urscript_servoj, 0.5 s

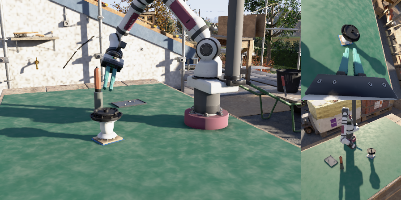R joints 42 34 109 30 78 -12, 367 -93 156, 33 67 -66, 93 -9 36, 11. Camera 615 1044 391, -33 -91 -24, -94 34 -1
servoj([0.7302, 0.5910, 1.9053, 0.5196, 1.3582, -0.2059])
rq_move(219)

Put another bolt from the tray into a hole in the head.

servoj([0.8279, 0.4839, 1.9035, 0.1836, 1.0359, 0.1219])
